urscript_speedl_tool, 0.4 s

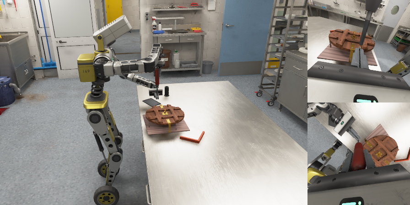R 17 619 1832, 0 100 0, 92 0 -40, 31. L 16 813 1842, 12 10 -99, -99 0 -12, 2. Base. Camera 926, -1 42 91, 100 1 0

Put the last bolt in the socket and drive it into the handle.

speedl(in_tool([0.003, 0.000, 0.024, 0.00, 0.00, 0.00]), a=5) # right
rq_move(255) # right
speedl(in_tool([0.000, 0.000, 0.000, 0.00, 0.00, 0.00]), a=5) # left
rq_move(254) # left
set_base([0.000, 0.000, 0.000])
